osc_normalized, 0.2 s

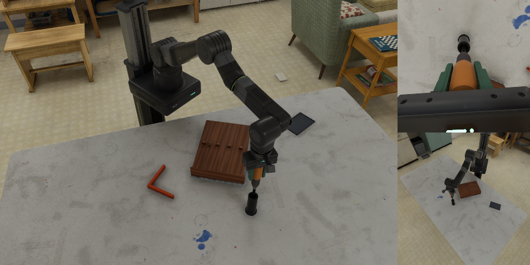R 764 -212 241, -1 0 -100, -50 -87 0, 37. Base. Camera 1118 -838 1172, -50 49 -71, 72 69 -3

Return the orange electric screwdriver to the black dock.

[-0.001, -0.002, -0.200, 0.000, 0.000, 0.000, 1.00, 0.000, 0.000, 0.000]
